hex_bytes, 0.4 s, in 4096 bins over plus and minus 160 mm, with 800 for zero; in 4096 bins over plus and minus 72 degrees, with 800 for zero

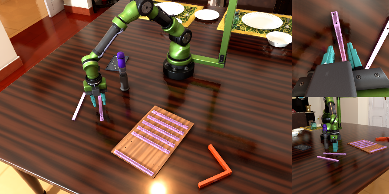R -250 778 822, 0 100 0, -98 0 -20, 34. Camera 819, -3 68 74, 100 4 0

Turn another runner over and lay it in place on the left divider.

5E581A79B800800800A49
